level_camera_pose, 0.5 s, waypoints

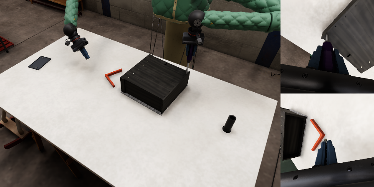R -365 872 1204, 51 70 -50, -80 59 0, 2. L 286 721 1030, 0 100 0, -99 0 12, 27. Base. Camera 1758, 0 71 70, 100 0 0
R409718551551570450420559500002 L572680507500600500401500512027 B500500500

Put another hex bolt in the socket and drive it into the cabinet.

R433713543556558441417532454000 L572682508500600500401500512018
